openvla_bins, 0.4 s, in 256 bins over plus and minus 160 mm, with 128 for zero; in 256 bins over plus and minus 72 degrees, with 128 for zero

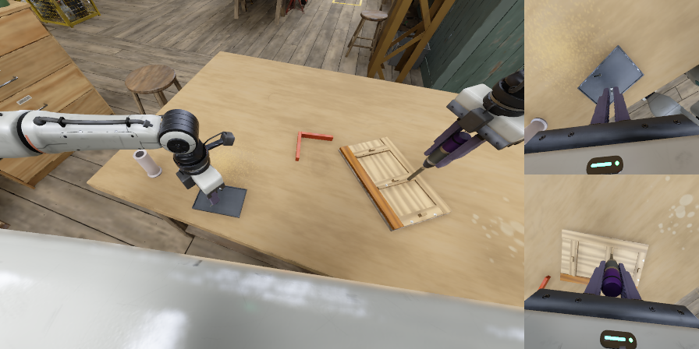R 457 -46 491, 7 50 87, 29 82 -49, 29. L -144 67 547, 0 55 84, 68 61 -40, 10. Base. Camera 535, 0 -55 -84

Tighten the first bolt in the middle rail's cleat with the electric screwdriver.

130 126 129 127 123 120 0 128 128 128 128 128 128 21 128 128 128
